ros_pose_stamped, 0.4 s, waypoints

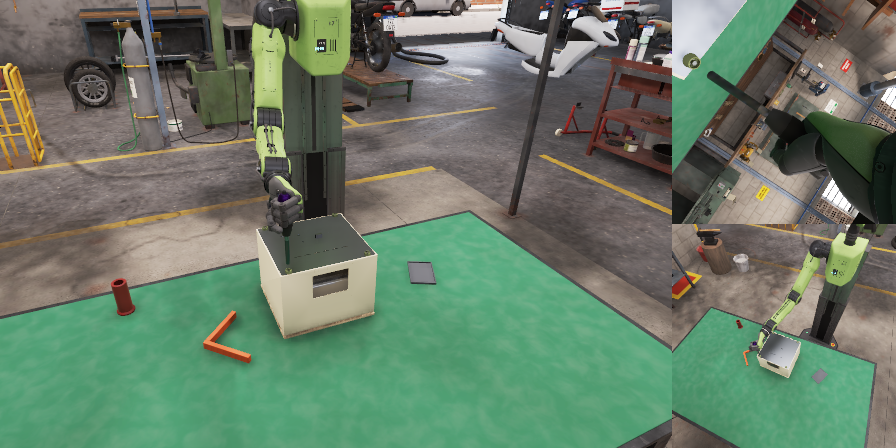R 770 -302 363, 74 -67 -6, 67 74 -4, 0, tips 35 64 102, 20 38 67, 6 37 66, -9 34 60. Base. Camera 1622 -400 846, -83 24 -49, 28 96 1
pose: {position: {x: 0.7702, y: -0.3023, z: 0.3631}, orientation: {x: 0.248, y: 0.684, z: -0.262, w: 0.634}}
gripper: {position: 0.0000}
thumb: {thumb_x: 0.0351, thumb_y: 0.0642, thumb_z: 0.1022}
index: {index_x: 0.0201, index_y: 0.0384, index_z: 0.0666}
middle: {middle_x: 0.0056, middle_y: 0.0371, middle_z: 0.0663}
ring: {ring_x: -0.0095, ring_y: 0.0343, ring_z: 0.0602}
base: {forward: 0.0000, left: 0.0000, turn_left: 0.000}

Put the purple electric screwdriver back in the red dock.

pose: {position: {x: 0.7712, y: -0.3030, z: 0.3632}, orientation: {x: 0.248, y: 0.684, z: -0.262, w: 0.634}}
thumb: {thumb_x: 0.0341, thumb_y: 0.0649, thumb_z: 0.1017}
index: {index_x: 0.0206, index_y: 0.0473, index_z: 0.0576}
middle: {middle_x: 0.0055, middle_y: 0.0452, middle_z: 0.0606}
ring: {ring_x: -0.0104, ring_y: 0.0435, ring_z: 0.0525}
base: {forward: -0.0001, left: 0.0000, turn_left: -0.001}
